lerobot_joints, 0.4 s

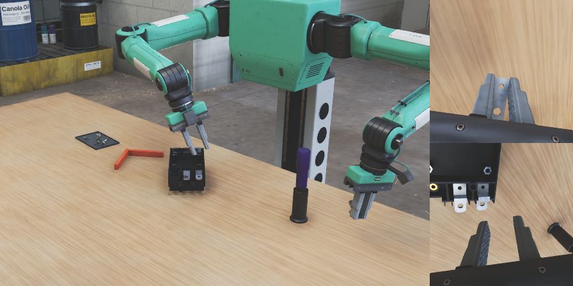R joints 83 9 -92 80 -80 70 6, 576 122 904, -16 35 -92, -86 42 31, 30. L joints 77 88 -96 99 92 -63 77, 478 574 830, 12 -11 -99, 91 -38 15, 17. Torso joints 611. Camera 1588 1117 1479, -68 -63 -37, -68 73 1
{"right_j1.pos": 83.5, "right_j2.pos": 9.5, "right_j3.pos": -91.7, "right_j4.pos": 80.0, "right_j5.pos": -79.6, "right_j6.pos": 69.9, "right_j7.pos": 5.7, "right_grip.pos": 27, "left_j1.pos": 76.8, "left_j2.pos": 87.6, "left_j3.pos": -96.1, "left_j4.pos": 99.1, "left_j5.pos": 91.6, "left_j6.pos": -63.1, "left_j7.pos": 77.0, "left_grip.pos": 15, "t1.pos": 610.9}

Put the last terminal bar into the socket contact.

{"right_j1.pos": 78.0, "right_j2.pos": 17.4, "right_j3.pos": -84.7, "right_j4.pos": 87.3, "right_j5.pos": -74.9, "right_j6.pos": 64.5, "right_j7.pos": -7.7, "right_grip.pos": 27, "left_j1.pos": 75.2, "left_j2.pos": 95.0, "left_j3.pos": -94.5, "left_j4.pos": 113.8, "left_j5.pos": 99.0, "left_j6.pos": -54.7, "left_j7.pos": 87.6, "left_grip.pos": 0, "t1.pos": 610.9}
